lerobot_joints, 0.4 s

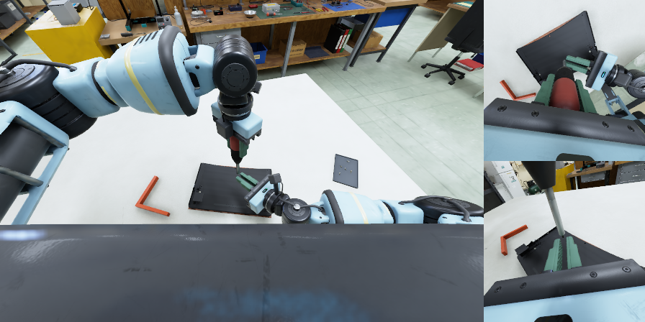R joints 65 39 -95 122 -35 -42 -94, 411 0 874, 68 68 -27, 71 -71 0, 10. L joints 110 16 -84 102 92 -96 42, 423 13 1023, -1 1 -100, -70 -71 1, 36. Torso joints 459. Base. Head 0 56. Camera 152 0 1363, 56 0 -83, 0 -100 0
{"right_j1.pos": 64.5, "right_j2.pos": 39.5, "right_j3.pos": -95.2, "right_j4.pos": 121.6, "right_j5.pos": -34.6, "right_j6.pos": -42.3, "right_j7.pos": -94.2, "right_grip.pos": 9, "left_j1.pos": 109.8, "left_j2.pos": 15.7, "left_j3.pos": -84.0, "left_j4.pos": 101.6, "left_j5.pos": 91.5, "left_j6.pos": -96.3, "left_j7.pos": 41.7, "left_grip.pos": 33, "t1.pos": 459.0, "forward.pos": 0.0, "left.pos": 0.0, "turn_left.pos": 0.0, "pan.pos": -0.1, "tilt.pos": 56.0}

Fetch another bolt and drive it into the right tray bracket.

{"right_j1.pos": 67.2, "right_j2.pos": 46.2, "right_j3.pos": -96.6, "right_j4.pos": 127.5, "right_j5.pos": -26.3, "right_j6.pos": -45.5, "right_j7.pos": -94.4, "right_grip.pos": 9, "left_j1.pos": 110.3, "left_j2.pos": 12.0, "left_j3.pos": -84.4, "left_j4.pos": 99.8, "left_j5.pos": 91.7, "left_j6.pos": -95.9, "left_j7.pos": 51.9, "left_grip.pos": 0, "t1.pos": 458.6, "forward.pos": -0.2, "left.pos": 0.2, "turn_left.pos": 0.0, "pan.pos": -0.1, "tilt.pos": 56.0}
